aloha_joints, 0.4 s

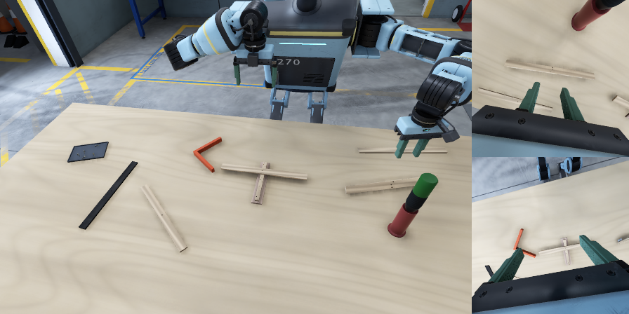R joints 123 33 -62 116 105 -115 87, 410 -137 280, 0 0 -100, 0 100 0, 110. L joints 121 54 -83 90 90 -97 51, 557 345 157, 0 0 -100, 25 -97 0, 41. Torso joints 354. Base. Camera 1241 25 767, -68 -21 -70, -23 97 -7
[2.105, 0.938, -1.446, 1.578, 1.572, -1.692, 0.893, 0.38, 2.142, 0.569, -1.077, 2.021, 1.838, -2.014, 1.522, 1.00, 0.354, 0.000, 0.000, 0.000]

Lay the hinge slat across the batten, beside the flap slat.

[2.062, 0.957, -1.483, 1.586, 1.547, -1.618, 0.373, 0.38, 2.149, 0.567, -1.073, 2.018, 1.843, -2.017, 1.523, 1.00, 0.351, 0.000, 0.000, 0.000]
